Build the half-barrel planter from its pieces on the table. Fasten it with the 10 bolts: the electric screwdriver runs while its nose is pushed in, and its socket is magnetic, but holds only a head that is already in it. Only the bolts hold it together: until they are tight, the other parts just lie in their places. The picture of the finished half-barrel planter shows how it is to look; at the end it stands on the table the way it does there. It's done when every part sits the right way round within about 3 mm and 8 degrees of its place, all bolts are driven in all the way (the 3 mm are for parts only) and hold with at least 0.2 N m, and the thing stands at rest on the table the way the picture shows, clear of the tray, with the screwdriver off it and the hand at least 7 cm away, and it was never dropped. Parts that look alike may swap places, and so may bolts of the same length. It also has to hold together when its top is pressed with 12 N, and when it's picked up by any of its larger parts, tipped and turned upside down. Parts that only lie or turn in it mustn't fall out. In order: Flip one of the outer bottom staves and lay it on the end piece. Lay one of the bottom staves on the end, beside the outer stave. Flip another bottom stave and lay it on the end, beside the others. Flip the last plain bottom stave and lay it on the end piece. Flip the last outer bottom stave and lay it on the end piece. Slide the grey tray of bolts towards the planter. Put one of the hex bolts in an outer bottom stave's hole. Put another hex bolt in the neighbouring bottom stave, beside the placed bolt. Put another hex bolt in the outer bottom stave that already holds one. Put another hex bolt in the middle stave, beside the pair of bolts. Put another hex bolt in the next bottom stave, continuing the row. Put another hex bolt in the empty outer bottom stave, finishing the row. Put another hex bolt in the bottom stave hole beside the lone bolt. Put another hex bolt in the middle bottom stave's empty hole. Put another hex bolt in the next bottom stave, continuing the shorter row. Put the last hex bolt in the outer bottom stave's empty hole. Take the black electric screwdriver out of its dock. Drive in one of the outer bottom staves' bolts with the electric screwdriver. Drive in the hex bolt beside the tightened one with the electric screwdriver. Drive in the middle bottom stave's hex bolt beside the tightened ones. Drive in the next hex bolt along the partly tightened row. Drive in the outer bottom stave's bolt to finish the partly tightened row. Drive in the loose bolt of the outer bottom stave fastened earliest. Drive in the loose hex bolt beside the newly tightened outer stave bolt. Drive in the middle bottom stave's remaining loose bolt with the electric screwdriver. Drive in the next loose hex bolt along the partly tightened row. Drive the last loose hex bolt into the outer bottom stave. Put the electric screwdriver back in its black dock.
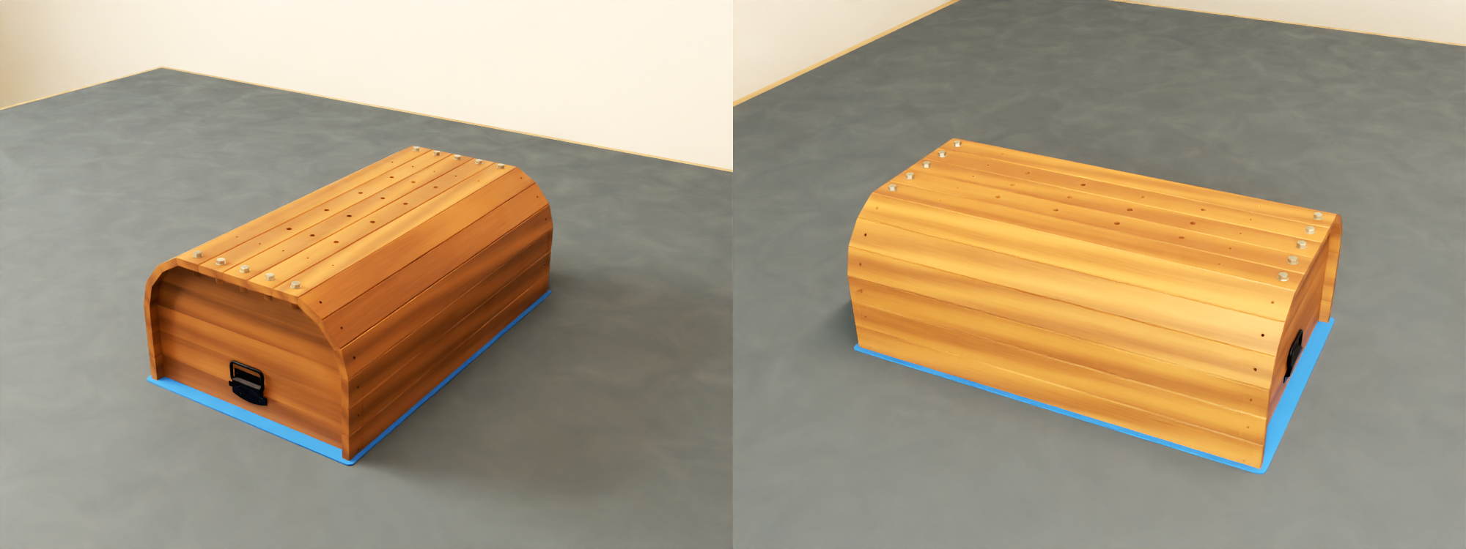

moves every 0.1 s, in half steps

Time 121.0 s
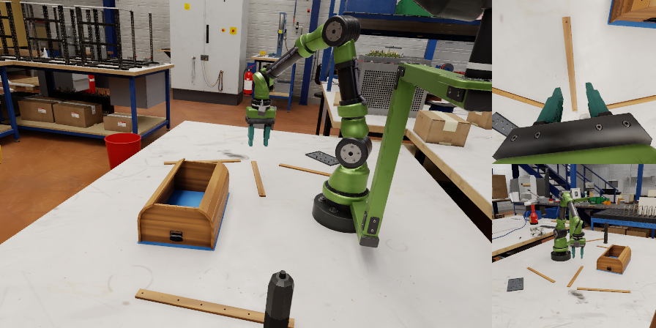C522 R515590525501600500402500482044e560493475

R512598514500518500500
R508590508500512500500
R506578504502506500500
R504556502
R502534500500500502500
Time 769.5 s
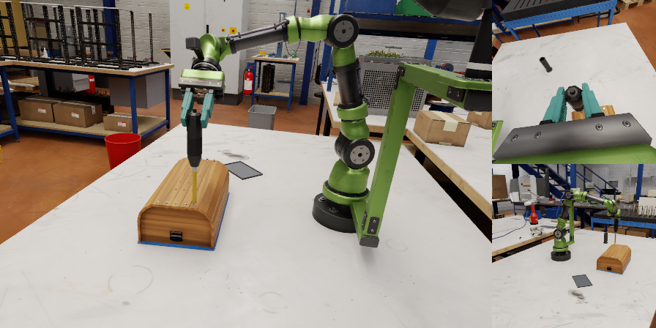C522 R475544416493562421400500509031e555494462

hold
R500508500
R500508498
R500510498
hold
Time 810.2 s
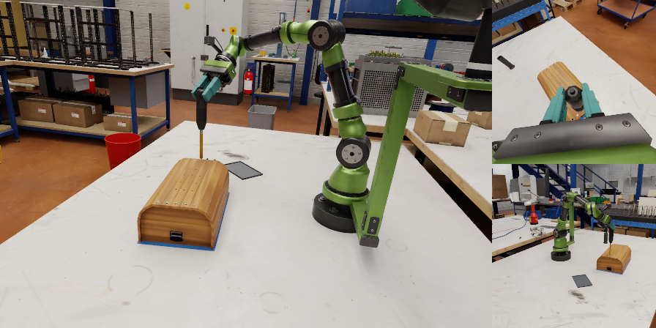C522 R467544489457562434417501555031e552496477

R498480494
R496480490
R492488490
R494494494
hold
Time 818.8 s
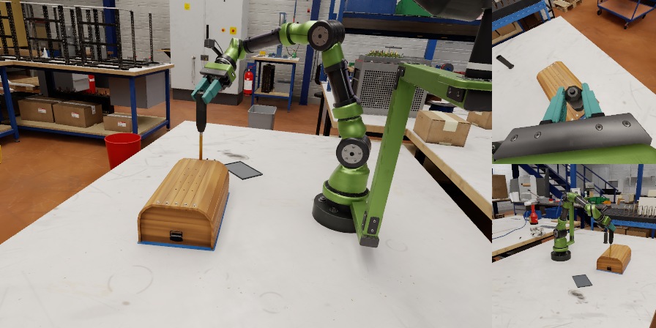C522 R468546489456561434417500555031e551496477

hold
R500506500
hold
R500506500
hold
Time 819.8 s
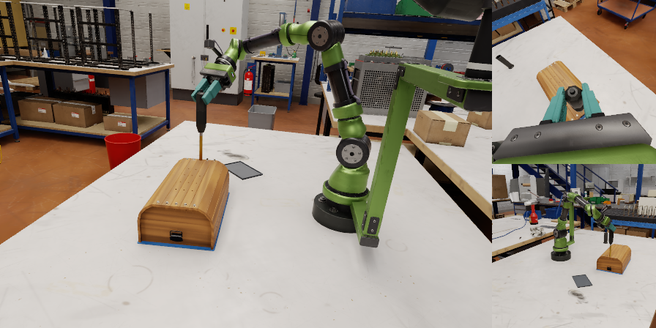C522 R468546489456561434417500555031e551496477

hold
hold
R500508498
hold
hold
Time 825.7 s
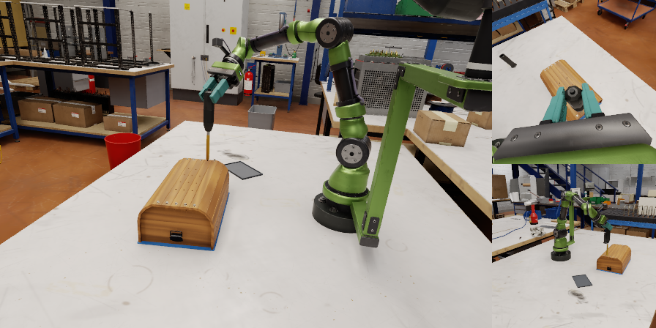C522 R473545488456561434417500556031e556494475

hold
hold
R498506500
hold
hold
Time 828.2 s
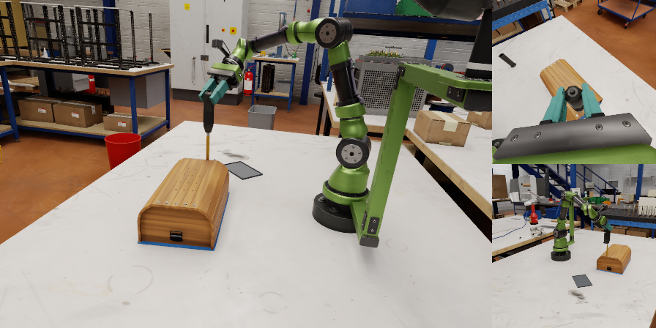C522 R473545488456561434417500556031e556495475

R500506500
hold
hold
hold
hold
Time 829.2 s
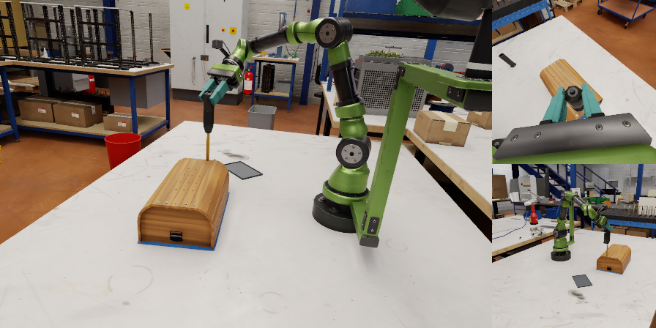C522 R473546488456561434417500556031e556495476

R498508500
hold
hold
hold
hold
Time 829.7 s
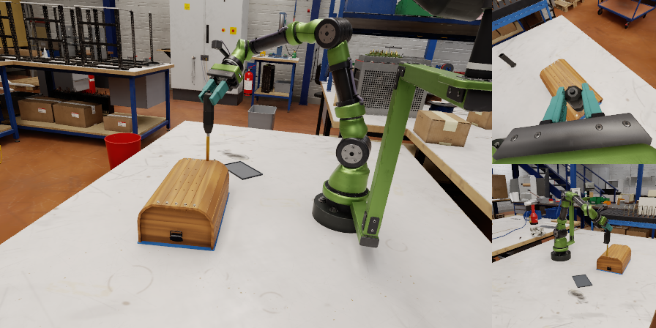C522 R473546489456561434417500556031e555495476

hold
hold
hold
hold
hold
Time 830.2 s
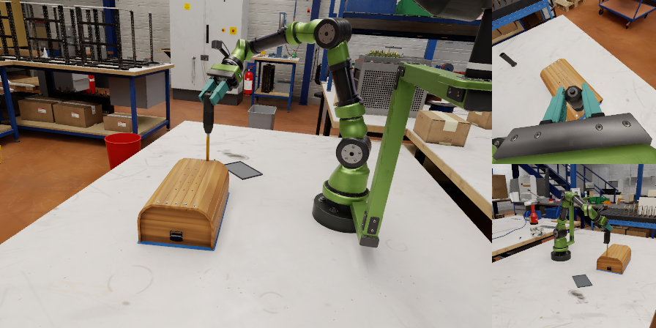C522 R473546488457561434416500555031e555495476

R500508500
hold
R500506498
hold
hold
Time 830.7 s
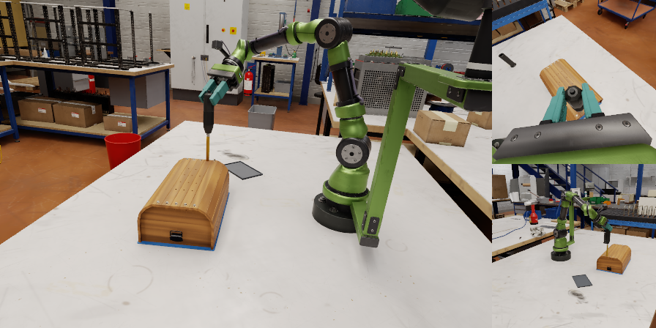C522 R473546488456561434417500555031e555495476

hold
hold
hold
hold
hold
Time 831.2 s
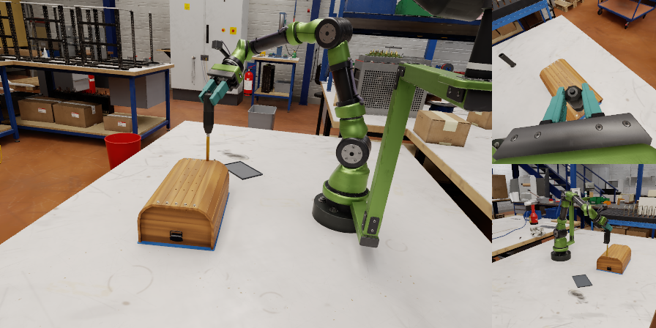C522 R473546488456561434417500556031e555495476

hold
hold
hold
hold
hold
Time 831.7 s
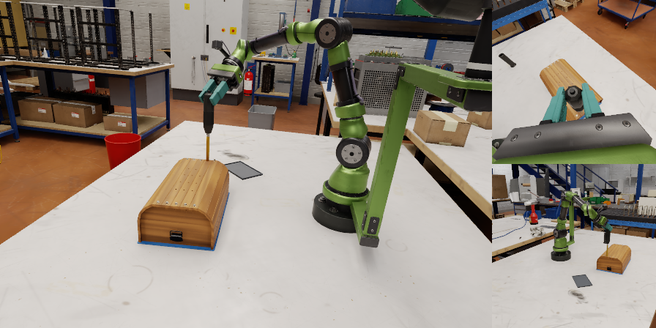C522 R473546488456561434417500556031e555495476

hold
hold
hold
hold
hold
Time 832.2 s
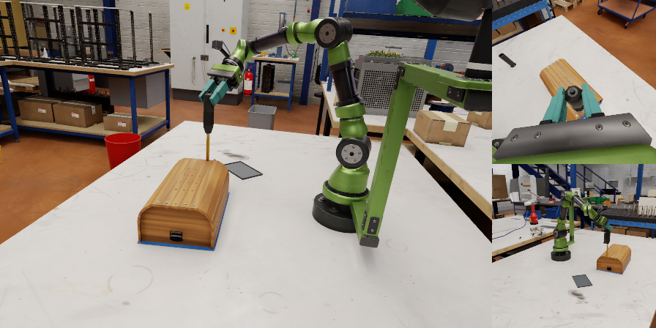C522 R473546488456561434417500556031e555495476

hold
hold
hold
hold
hold
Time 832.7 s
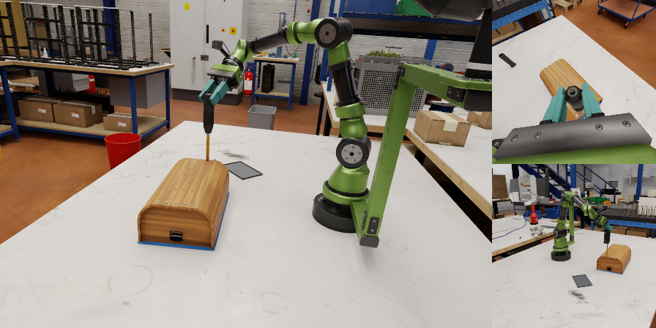C522 R473546488456561434417500556031e555495476

hold
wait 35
R500502500
R498494500
R502486500
R510478498
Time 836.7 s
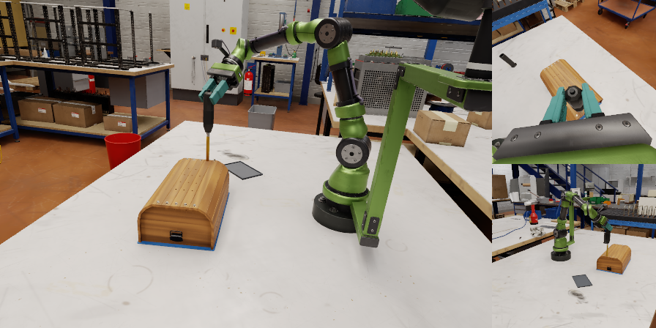C522 R473545488456561434417500555031e556495476

R520478498
R524492498
R522498498
R514500500
R506502500
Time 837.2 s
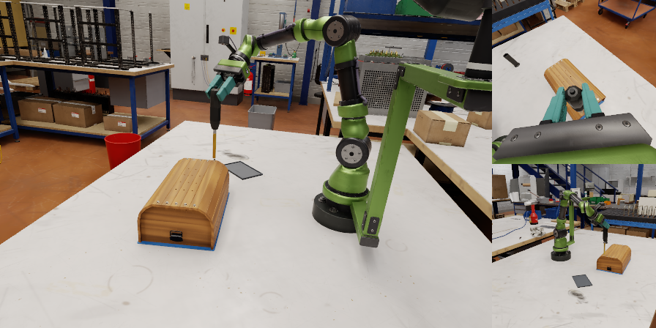C522 R478543488456562434417500556031e560493474

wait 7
R500498500
hold
hold
hold
hold
hold
R500500500
R500502500
R498504500
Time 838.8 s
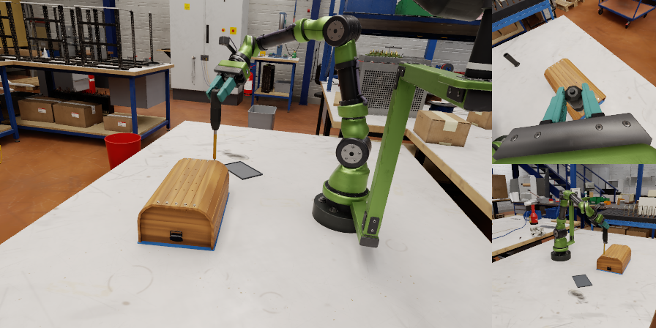C522 R478543488456562434417500556031e560493474

R498504500
R500502500
R500504500
R500506500
R500508500
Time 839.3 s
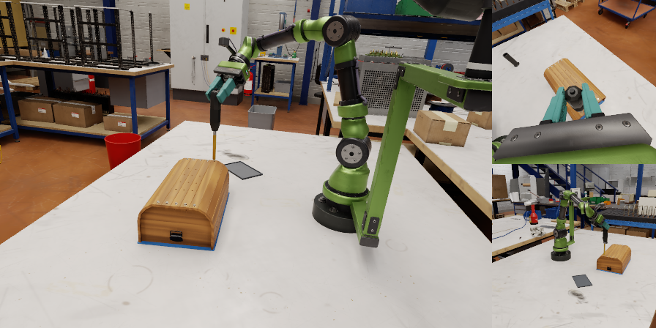C522 R478544488456561434417500556031e560493474

hold
R500508500
hold
R500508500500500500500
R502508500
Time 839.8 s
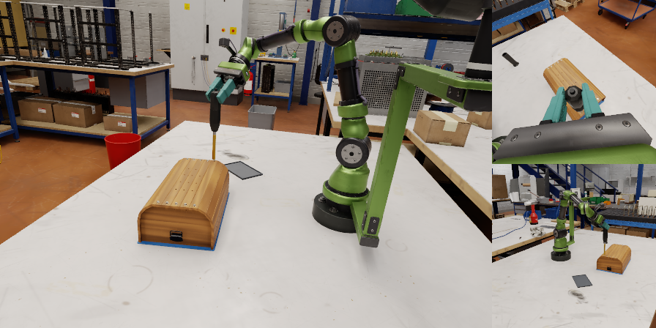C522 R478544488456561435417499556031e560493474

R502508500
hold
R500508498
hold
R498506500
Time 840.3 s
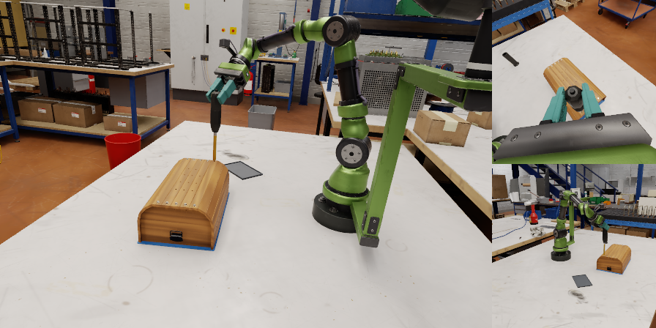C522 R478545488456561434417500556031e560493474

hold
R500508498
hold
hold
hold
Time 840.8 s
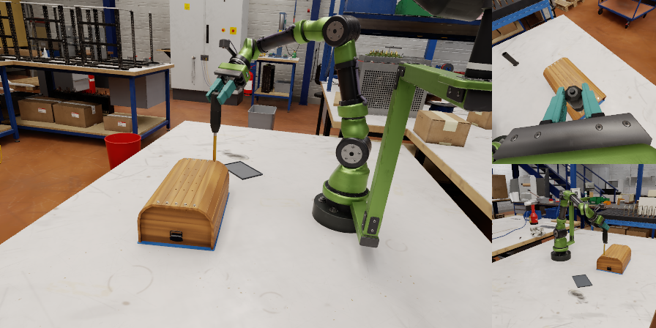C522 R478545488456562434417500556031e560493474

hold
hold
hold
hold
hold
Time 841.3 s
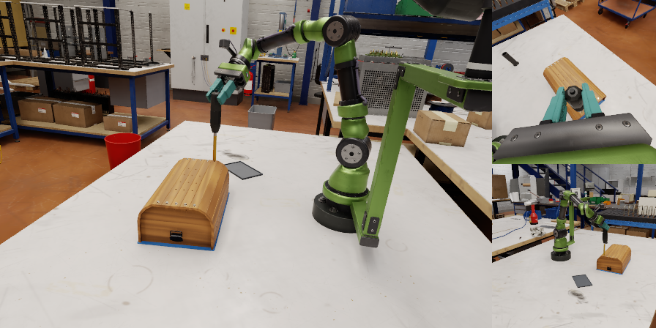C522 R478545488456562434417500556031e560493474

hold
hold
hold
hold
R500506500
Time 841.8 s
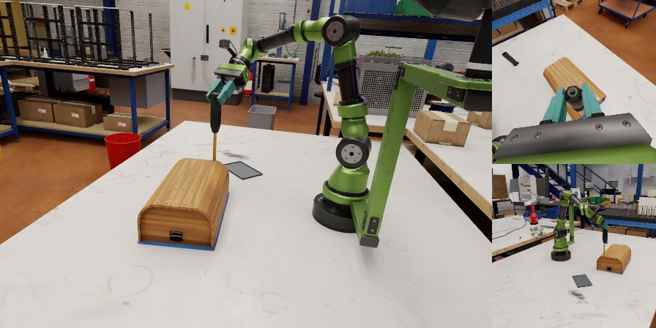C522 R478545488456562434417500556031e560493474

hold
hold
R500506500
hold
hold
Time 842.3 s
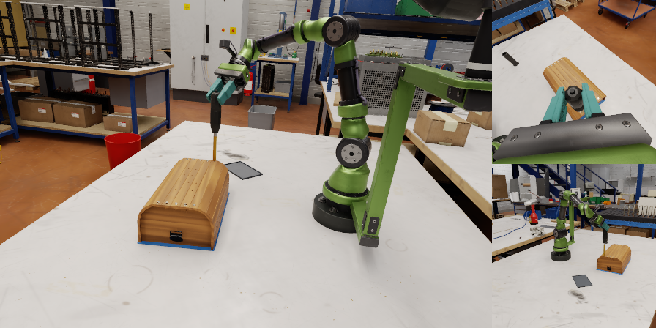C522 R478545488456561434417500556031e560493474

R498506500
hold
hold
R500506500
hold
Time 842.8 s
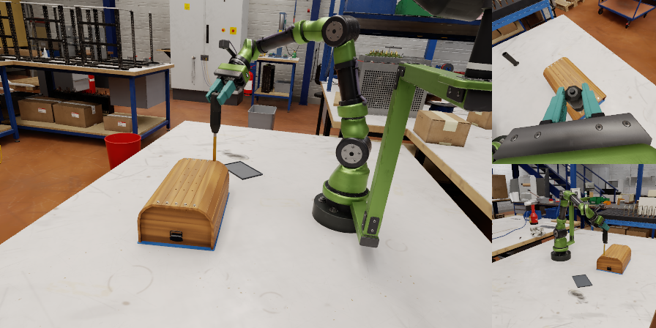C522 R478545488456561434417500556031e559493474

R500508500
hold
hold
hold
hold
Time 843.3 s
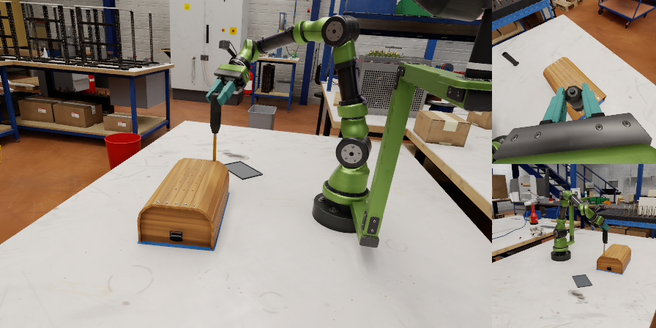C522 R478546488456561434417500556031e559493474

R500508498
hold
hold
hold
hold
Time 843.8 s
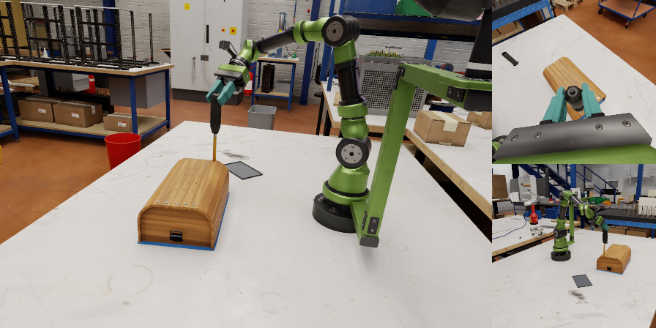C522 R478546488456562434417500556031e560493474

hold
hold
hold
hold
R498508498
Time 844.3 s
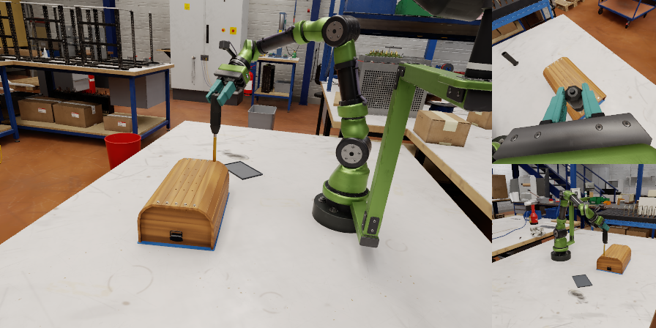C522 R478546488456562434417500556031e560493474

hold
hold
hold
hold
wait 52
R500506500
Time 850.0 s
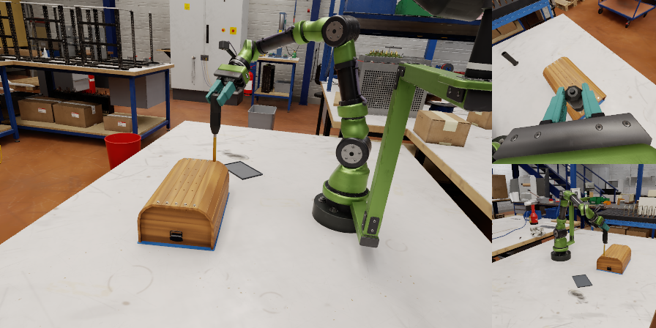C522 R478546488456562435417500556031e559493474

R500500500
R500494498
R498480494500498500500
R498462488502496500500
R496450470504488500500
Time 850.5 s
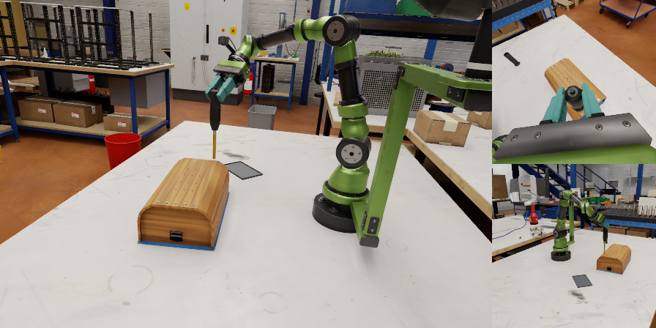C522 R478542487457562434416500554031e560493473

R492452448506480498500
R490460426508476498500
R490468408508474498500
R490476402508476498500
R492482400506478498500
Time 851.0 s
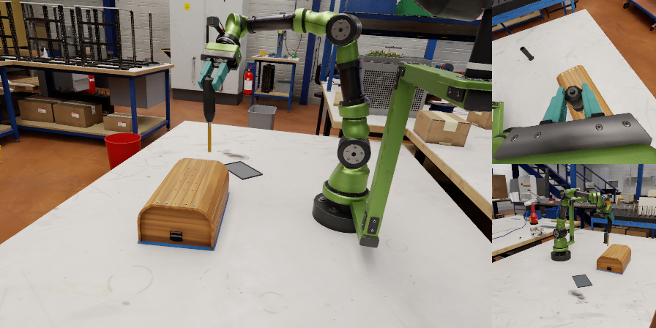C522 R476532468472568432407499537031e560493470

R494486398502480500500
R498488394502480500500
R500490390502482500500
R502490390502484498500
R506490394502484498500
